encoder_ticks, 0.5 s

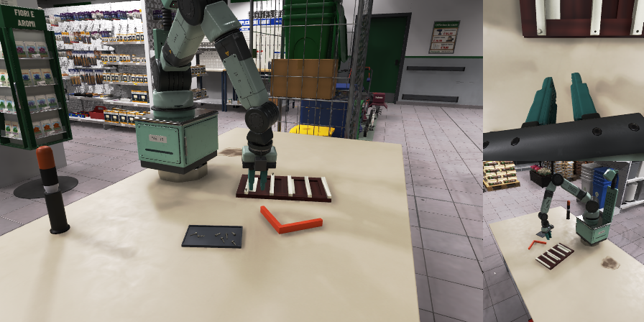R joints 40 52 22 112 -21 31 57, 379 -156 78, -13 19 -97, 88 47 -2, 24. Camera 700 -980 450, -39 86 -32, 91 41 0
2503,2639,2301,3325,1810,2403,2694,24

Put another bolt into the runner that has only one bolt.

2628,2798,2363,3012,1827,2781,2397,24
